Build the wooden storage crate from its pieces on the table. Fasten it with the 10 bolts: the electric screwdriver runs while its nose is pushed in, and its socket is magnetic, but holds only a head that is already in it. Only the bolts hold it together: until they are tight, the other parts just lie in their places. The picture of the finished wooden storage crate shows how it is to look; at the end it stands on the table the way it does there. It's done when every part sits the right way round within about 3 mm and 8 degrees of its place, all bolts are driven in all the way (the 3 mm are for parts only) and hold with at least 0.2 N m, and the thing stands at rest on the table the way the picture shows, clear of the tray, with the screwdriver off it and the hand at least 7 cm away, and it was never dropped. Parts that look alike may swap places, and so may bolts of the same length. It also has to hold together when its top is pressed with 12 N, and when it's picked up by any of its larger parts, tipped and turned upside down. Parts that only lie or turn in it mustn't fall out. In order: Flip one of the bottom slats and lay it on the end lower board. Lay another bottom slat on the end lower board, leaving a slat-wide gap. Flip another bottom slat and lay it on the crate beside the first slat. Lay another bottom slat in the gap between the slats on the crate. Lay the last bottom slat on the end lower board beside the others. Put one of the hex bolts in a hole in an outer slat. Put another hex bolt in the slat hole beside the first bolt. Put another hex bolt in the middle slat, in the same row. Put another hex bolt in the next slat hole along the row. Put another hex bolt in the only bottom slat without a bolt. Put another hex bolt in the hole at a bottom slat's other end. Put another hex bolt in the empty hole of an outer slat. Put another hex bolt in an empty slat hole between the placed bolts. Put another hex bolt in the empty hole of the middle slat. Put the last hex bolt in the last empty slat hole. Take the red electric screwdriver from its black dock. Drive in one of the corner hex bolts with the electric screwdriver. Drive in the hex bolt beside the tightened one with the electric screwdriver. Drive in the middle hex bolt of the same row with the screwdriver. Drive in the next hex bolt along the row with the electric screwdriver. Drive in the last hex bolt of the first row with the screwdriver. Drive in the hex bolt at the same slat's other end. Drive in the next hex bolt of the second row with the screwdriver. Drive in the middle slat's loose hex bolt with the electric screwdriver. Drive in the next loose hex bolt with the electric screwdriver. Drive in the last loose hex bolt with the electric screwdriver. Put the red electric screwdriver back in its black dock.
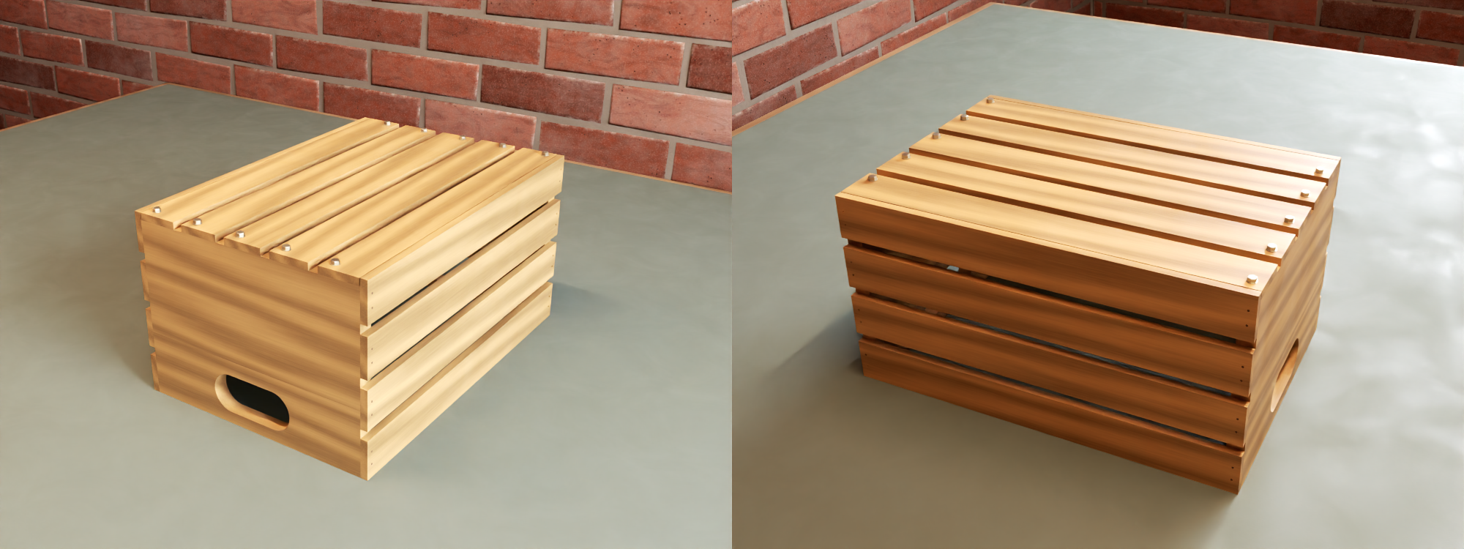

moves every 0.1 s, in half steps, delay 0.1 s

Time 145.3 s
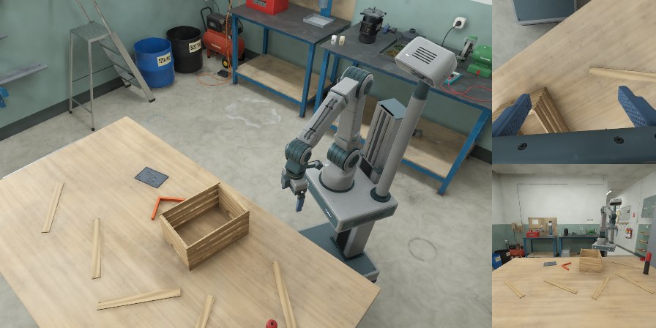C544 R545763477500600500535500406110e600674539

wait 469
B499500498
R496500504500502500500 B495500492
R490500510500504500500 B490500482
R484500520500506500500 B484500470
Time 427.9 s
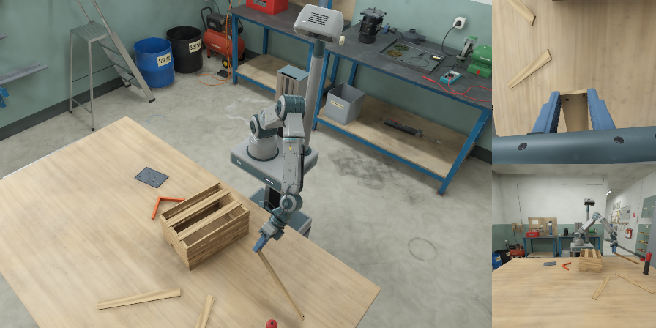C544 R512803449446577466540560569033e544700535

R471438490511482535500
R473436491512482536500
R469434493514484535500
R467434491514486535500
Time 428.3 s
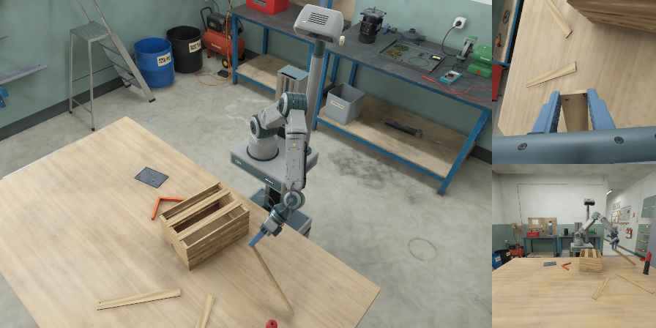C544 R505788447431563465514560579033e546699537

R469436490514486535500
R470440491517486535500
R470442491518488536500
R469446490518488536500
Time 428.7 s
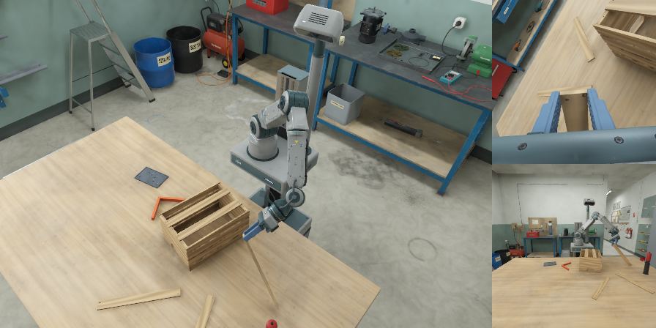C544 R499777445421551464495552585033e547698538

R470454491518488536500
R469458490518490533500
R469464490520492535500
R469468490520494535500
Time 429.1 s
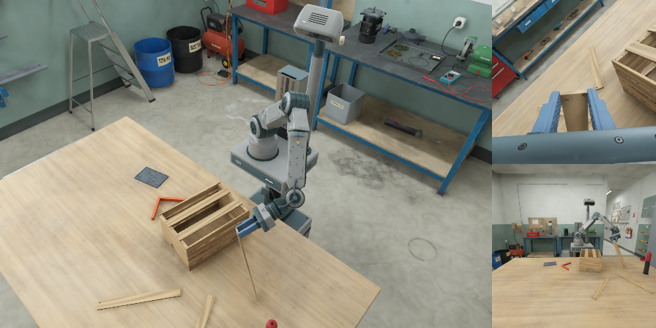C544 R493769443414535464477537590033e548700537

R467476491521494536500
R469482490520496535500
R466488490521496536500
R479496494521498533500
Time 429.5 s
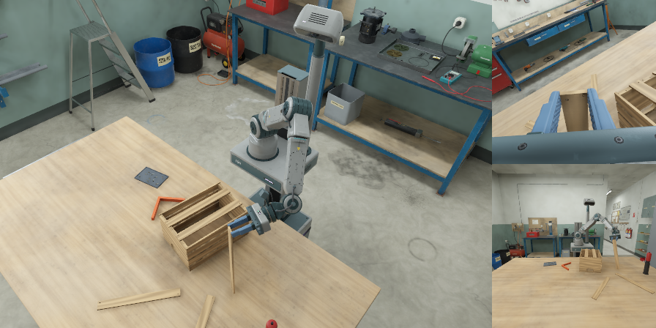C544 R487765441408518465468516593033e550704533

R501506501519498532500
R537516513516498524500
R574526526510500510500
R597534534507500493500
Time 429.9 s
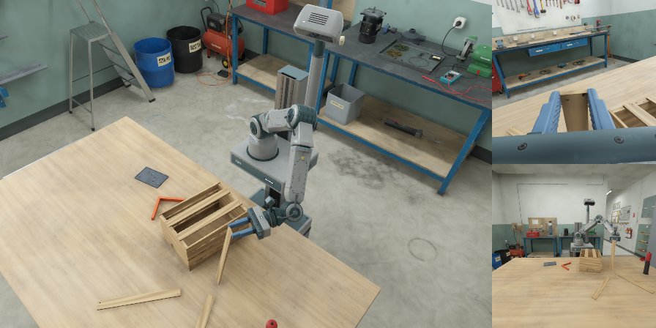C544 R492768443406507465465500594033e556709531

R606540536506500479500
R604546535512500467500
R596554535513502460500
R586556531514502459500
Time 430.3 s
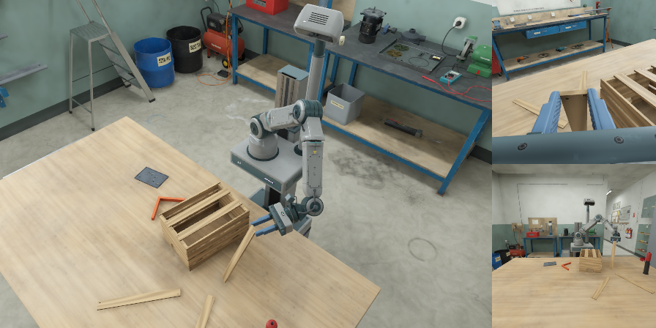C544 R514775450409525467465500594033e560705537

R576560527514500459500
R567562525514500456500
R562566522514500456500
R556570519514500456500
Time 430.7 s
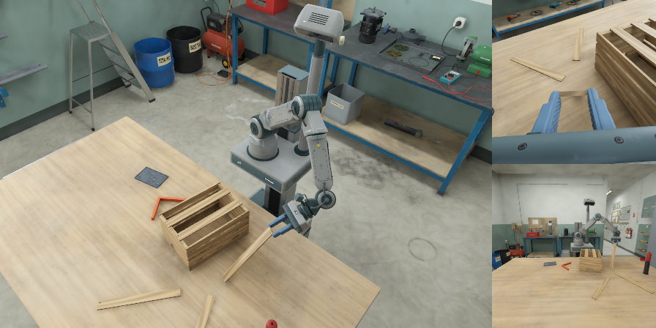C544 R528787456420552471466500594033e557702539

R557570518514500459500
R554570521514500459500
R549572518514500459500
R544574517513500457500
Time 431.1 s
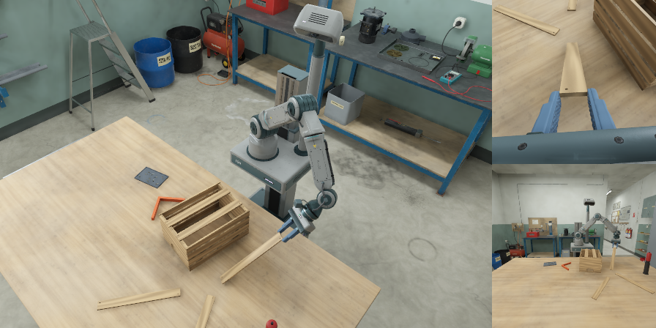C544 R539801460437574477466500594033e553702537

R541578514514500459500
R537580516514500459500
R534578513513500460500
R527572512513500463500
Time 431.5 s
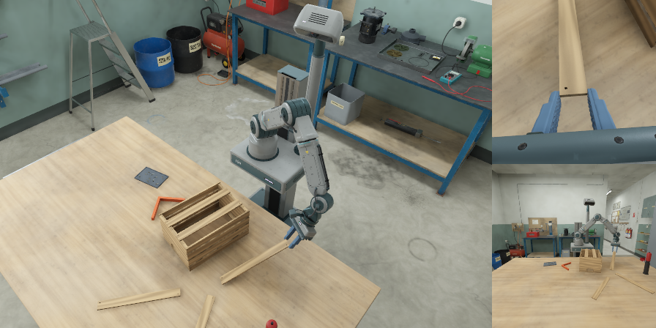C544 R547817463459590485466500594033e546704532

R520562508510500469500
R513554504509500473500
R509548503508500477500
R509546503508500477500
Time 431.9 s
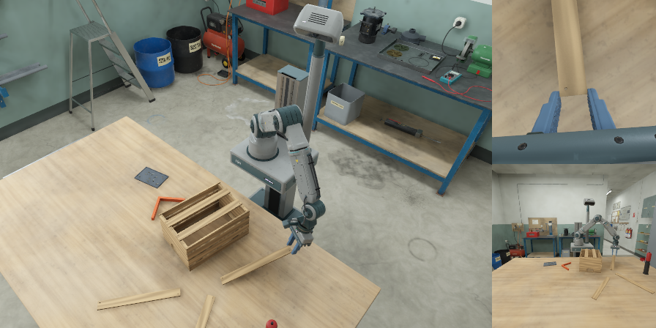C544 R550829464479597492466500594033e539709526

R509546503508500477500
R509546503506500479500
R506546503506500479500
R503540503508500480500
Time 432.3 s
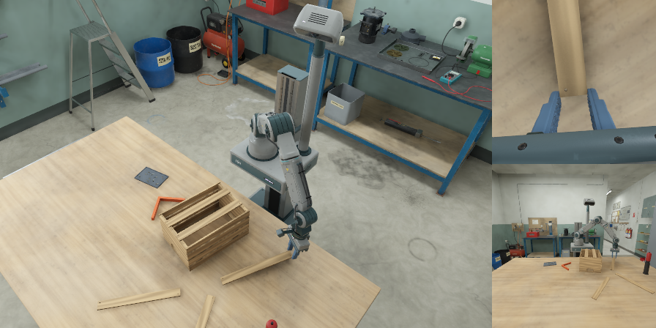C544 R552839465493600497466500594033e532714521

R500532503505500483500
R501520501504500487500
R503510503
hold
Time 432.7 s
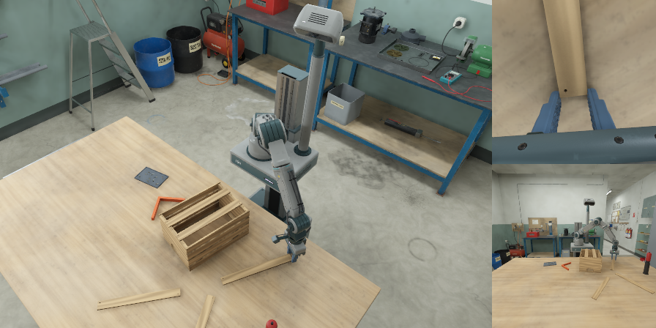C544 R552842465500600500466500594033e526718518

hold
hold
R500500500
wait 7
R500500500500500500514
R500500500500500500513
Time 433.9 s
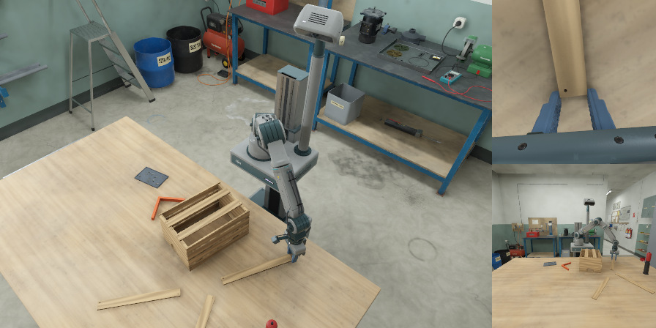C544 R552842465500600500466500594047e526718518

hold
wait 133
R499496499
R493482499e500488508
R480472495
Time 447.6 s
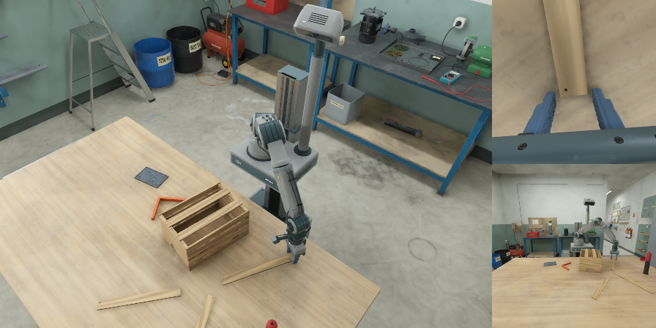C544 R552842465500600500466500594046e526717518

R453476483500498500500
R424490470
R404500459
R397500458500498500500
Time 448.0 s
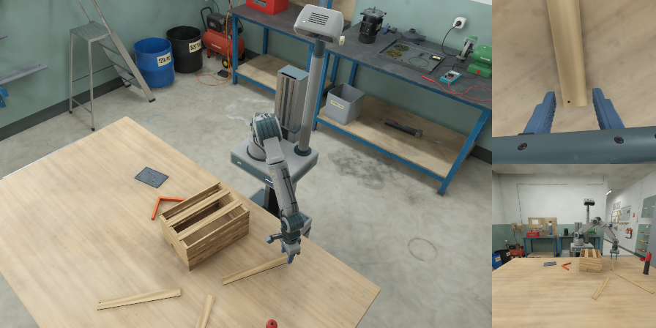C544 R542838460500600500465500594046e517718519

R394498461
R400500466500498500500
R417506472500498500500
R441512478500498500500
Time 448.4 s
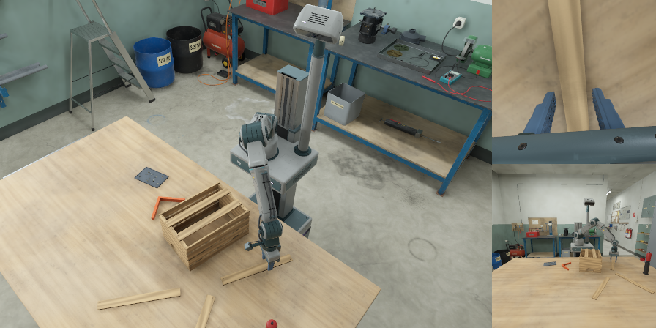C544 R521838453500600500464500593046e506722518

R470518488
R490518496
R500514500
hold
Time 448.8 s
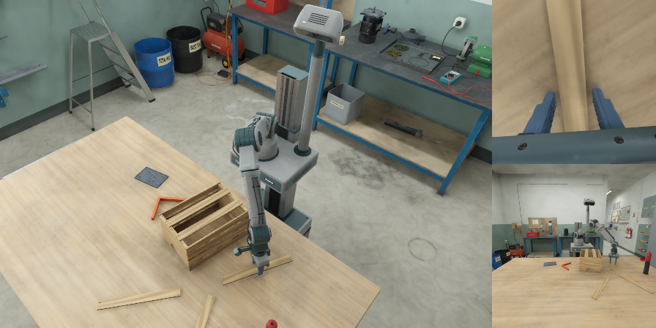C544 R515842450500600500463500593046e504726516

hold
R501500501
hold
hold
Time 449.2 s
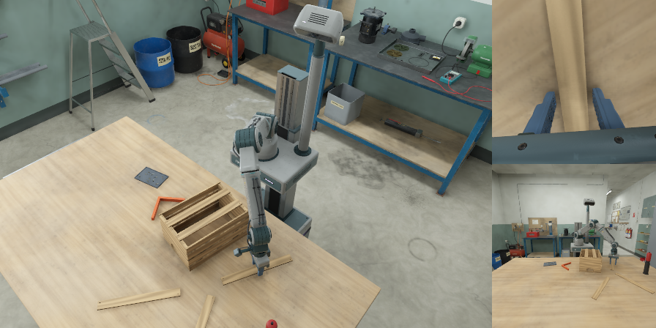C544 R516842450500600500464500593046e504726516

R500500500
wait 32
R500500500500500500460
R500500500500500500460
R500500500500500500467
hold
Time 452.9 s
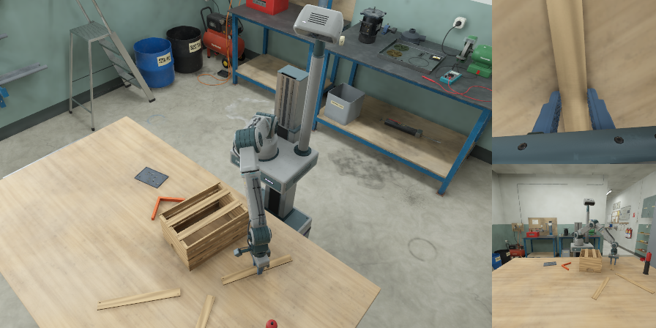C544 R516842450500600500464500593032e504726516

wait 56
R499494501
R499476501
R499456501
R497440503500498500500
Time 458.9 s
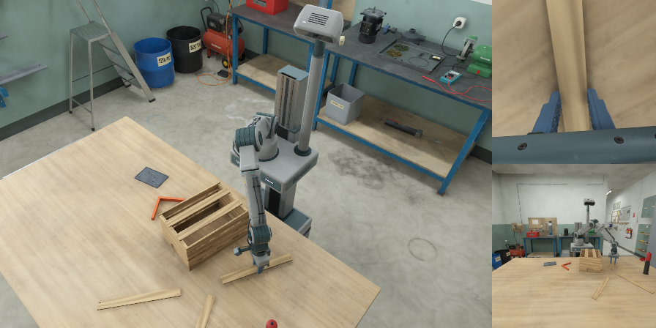C544 R516836451500600500463500593032e504723518

R490428507
R478412512500496500500
R469400518500494500500
R467394521500492500500
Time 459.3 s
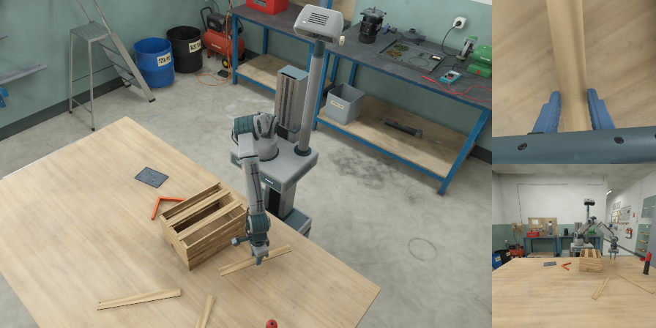C544 R512821453500600500461500592032e501713525

R465394520501492499500
R460394523501492499500
R449404529500492500500
R431426542501488501500
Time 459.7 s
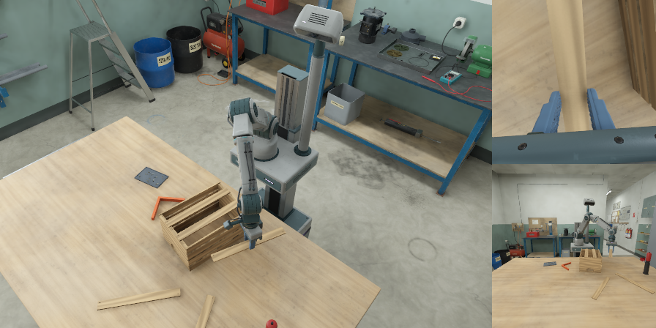C544 R502798458500600499455501589032e498702536

R414456554501484501500
R400482560500482500500e466472553
R402496561500480500500
R410500558500482500500
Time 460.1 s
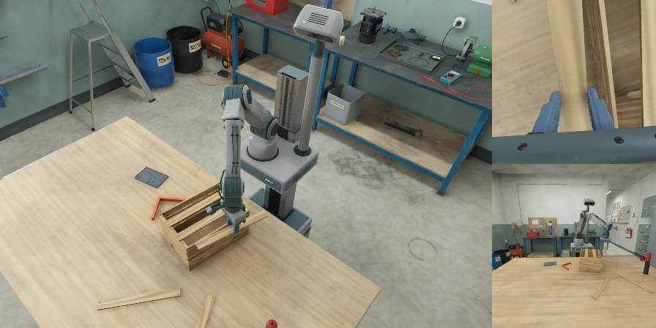C544 R483794470500600500443500582032e491696547

R424504549500484500500
R447518533500490500500
R471530519501494501500
R488536507
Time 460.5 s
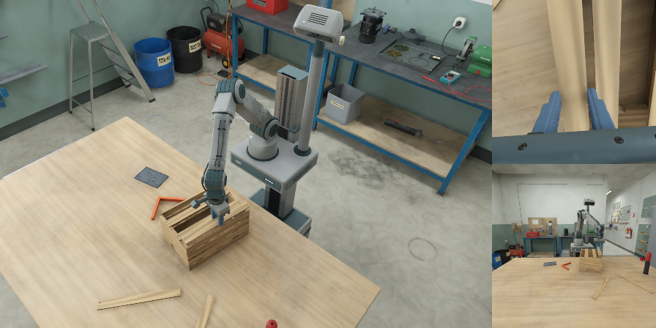C544 R473799476500600500438500579032e486695552

R494528503
R499516501
hold
hold
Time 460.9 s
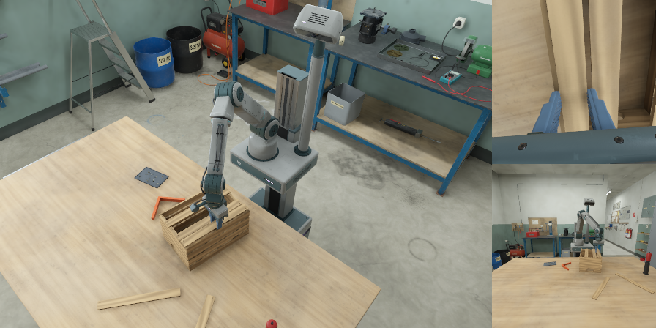C544 R473802476500600500438500579032e485697550

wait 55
R500500500
R499502499
R499506499
R499506499
R500506500
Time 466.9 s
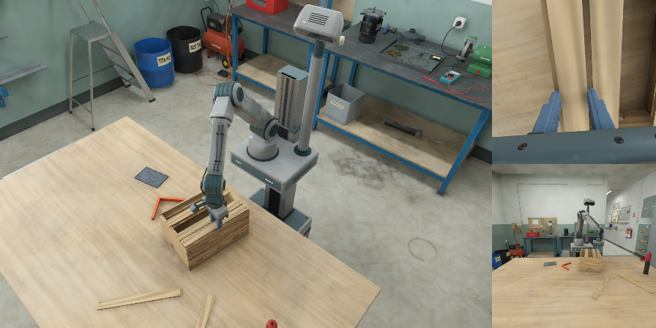C544 R473802476500600500438500579032e485697550

hold
hold
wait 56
R500502500501498499514
R500502500501498499510
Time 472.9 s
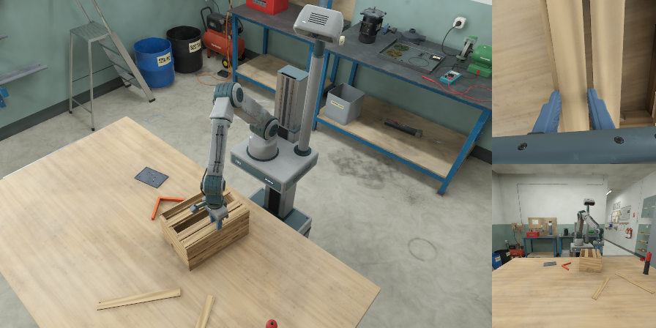C544 R473803476500600500438500579032e484697550

R500502500500500500500
hold
hold
hold
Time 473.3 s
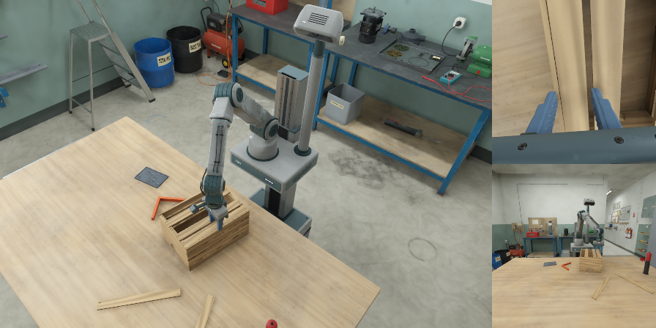C544 R473803476500600500438500578042e484697550

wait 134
R500500500
R500486500
R499468499
R485454483499504507500
R469454466498508514500
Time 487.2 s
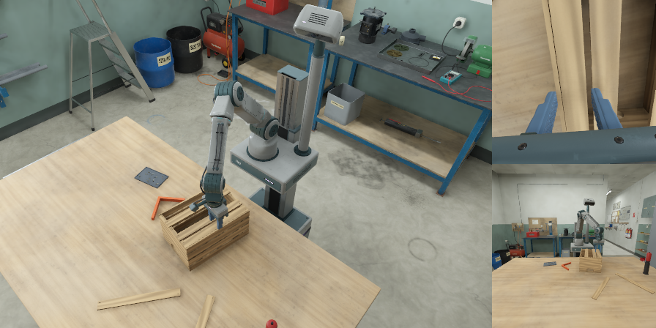C544 R472797475499600500439499579042e486696551

R453470439494516524500
R437486421491522533505
R428496408489524539500
R425500402487524540500
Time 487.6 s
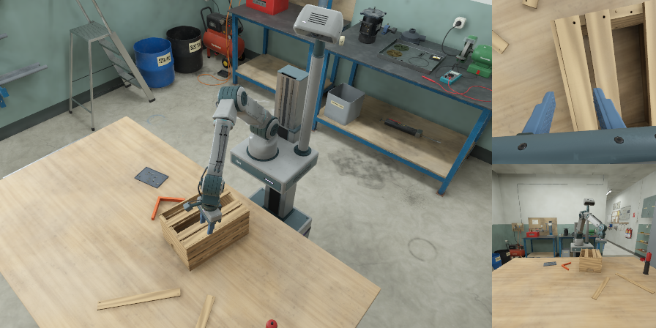C544 R459793458475597496453492588047e489701542

R425502402484524540500
R426506403483522539500
R429520406481522537500
R432536412480520536500
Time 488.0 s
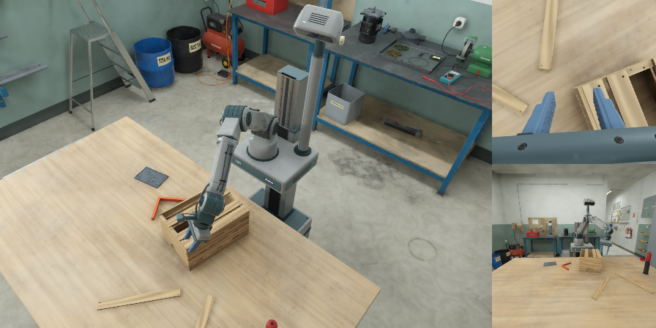C544 R444796439451587491469492595047e494714527

R439558421481516532500
R447574431482514527500
R459592448487510520500
R470604461491506516500
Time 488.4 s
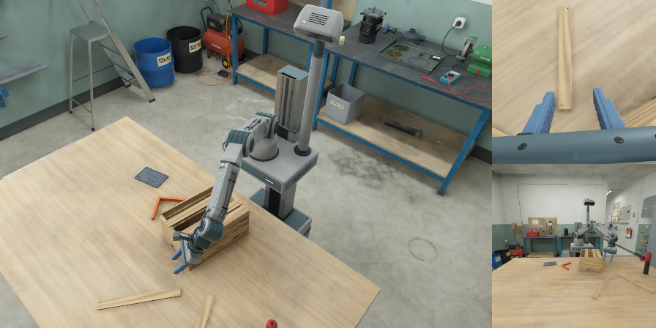C544 R435811426437576488479498598047e496735514

R479606475492504512500
R485604483495502509500
R490588490496502504500
R494574497497500503500
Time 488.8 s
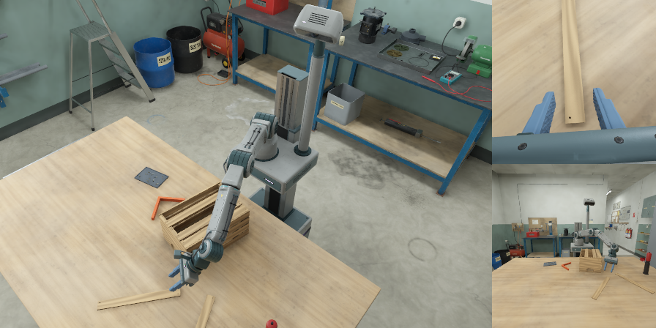C544 R432829423433573487481499598047e496753509

R496558499
R499552501
R499538499
R500524500
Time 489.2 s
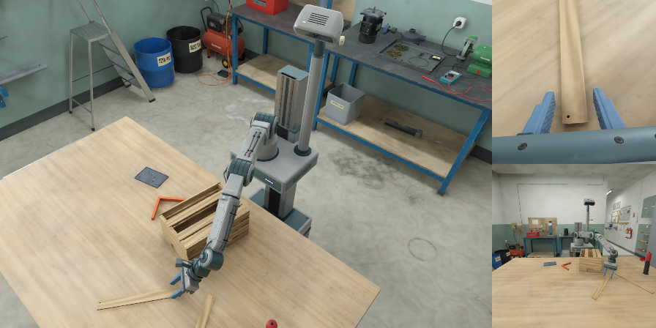C544 R432839423432572487481500598047e496761508

R500512497
R501508499
hold
R500500500
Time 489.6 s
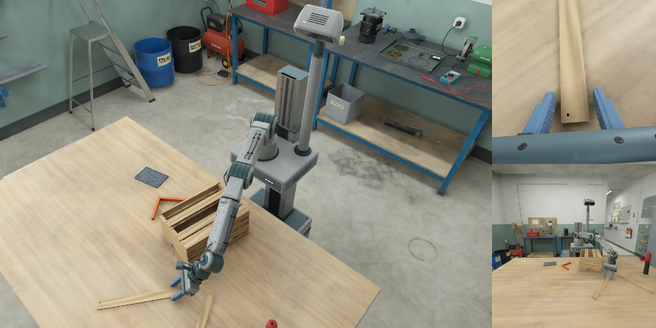C544 R432841423432572486481500598047e496763508

hold
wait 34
R500500500500502500460
R500500500500502500460
R500500500500500500461
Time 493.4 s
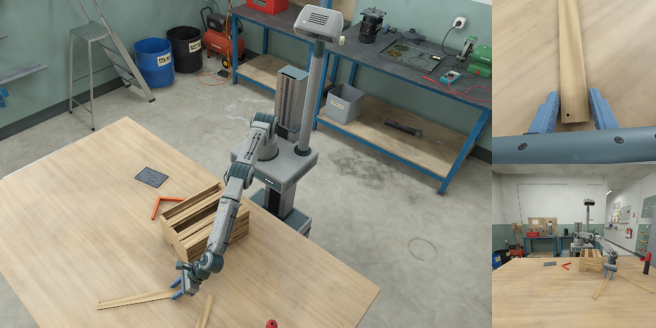C544 R432841423432572487481500598032e496764508

hold
hold
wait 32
R501500501
R517500505
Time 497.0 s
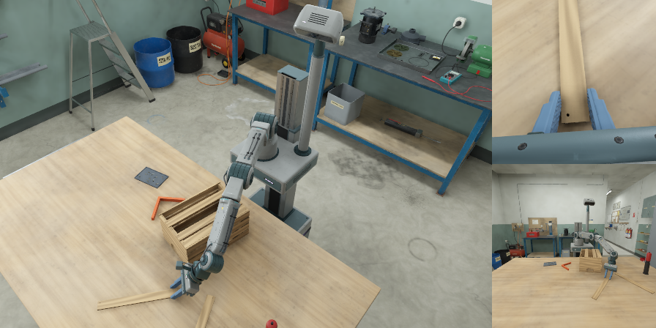C544 R432841423432572487481500598032e496763508

R537498510
R563498512
R577498514
R584498516
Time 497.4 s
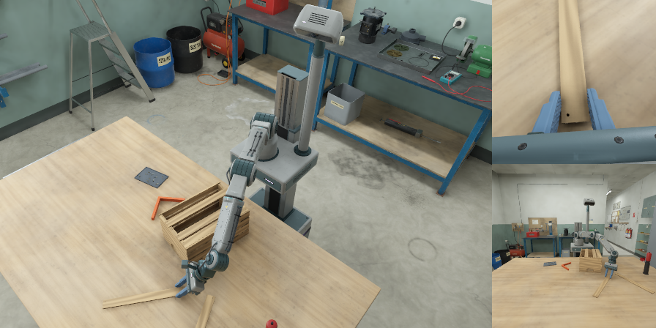C544 R440841425432572486481500598032e503754507

R584498518
R584498518
R584498518
R583498520
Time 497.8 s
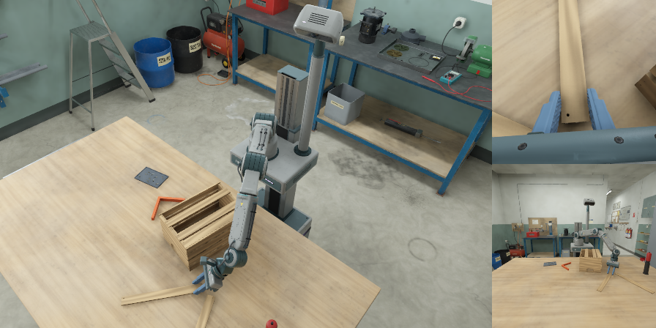C544 R457841429432572486481500598032e514746507

R583502520
R583502520
R584502518
R583500520
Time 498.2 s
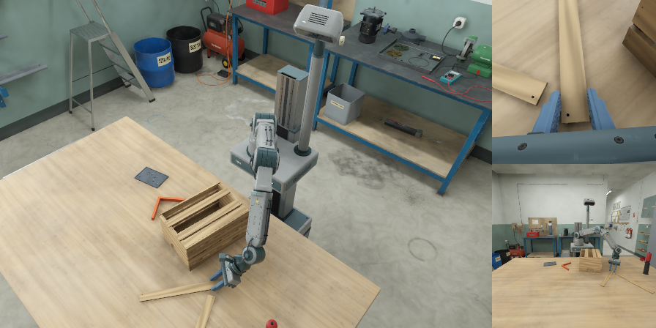C544 R476841433432572486481500598032e525741507

R584500521
R586500523
R586498523
R583500520
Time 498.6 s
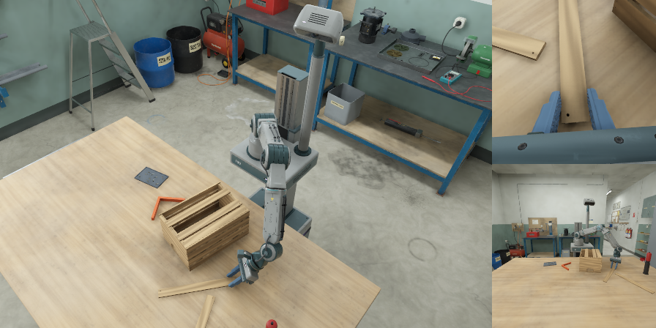C544 R493841438432572486481500598032e535737509

R577500517
R561500511
R541500509
R520500505
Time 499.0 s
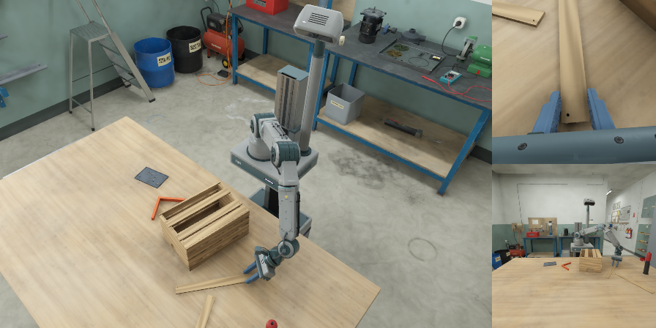C544 R505841440432572487481500598032e542737511

hold
hold
R499500499
hold
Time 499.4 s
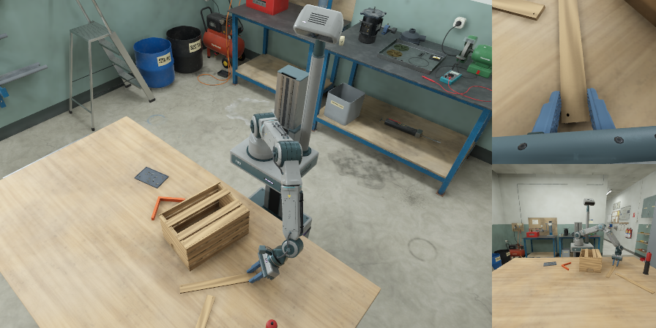C544 R507841441432572487481500598032e542736511

hold
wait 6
R500500500500500500515
hold
hold
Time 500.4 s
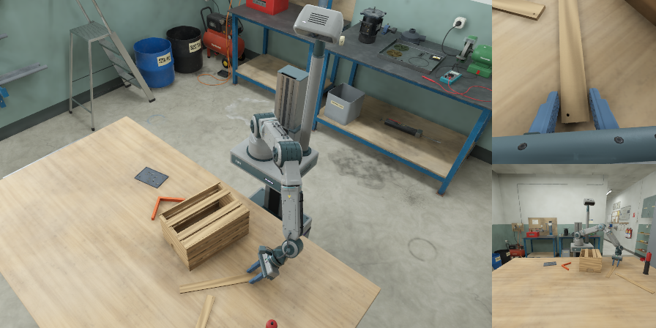C544 R507841440432572487481500598047e542737511

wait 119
R500488500
R500470500
R490460499501500493500
R476464497502500483500
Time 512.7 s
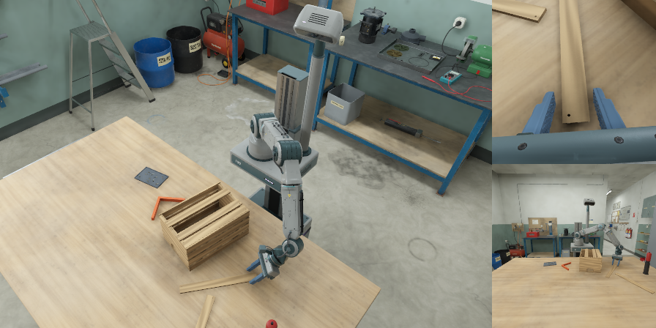C544 R507837440432572487481500598047e541733512

R456476492505500472500
R445490492507500463500
R439496489510500457500
R436496489510500454503
